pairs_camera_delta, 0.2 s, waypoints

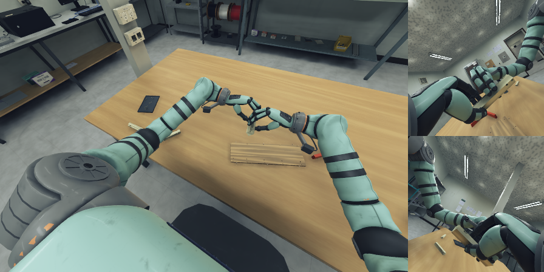R 164 -38 481, -71 29 65, -59 -74 -31, 11, tips 13 25 104, 17 47 106, 3 49 106. L 174 -63 512, 59 76 28, -71 31 63, 15, tips 12 -25 104, 17 -53 105, 3 -53 105. Base. Head 30 48. Camera 588, -7 -57 -82

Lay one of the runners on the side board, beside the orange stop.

R: grip=-11 thumb thumb_x=+1 thumb_y=+11 thumb_z=-3 index index_x=-1 index_y=-8 index_z=-2 middle middle_x=+0 middle_y=-3 middle_z=-1 | L: position x=+0 y=+0 z=+0 grip=-14 thumb thumb_x=+0 thumb_y=-1 thumb_z=+0 index index_x=+0 index_y=+0 index_z=+0 middle middle_x=+0 middle_y=+0 middle_z=+0 | base forward=+0 left=+0 turn_left=+0.0 | head pan=-0.1 tilt=+0.0
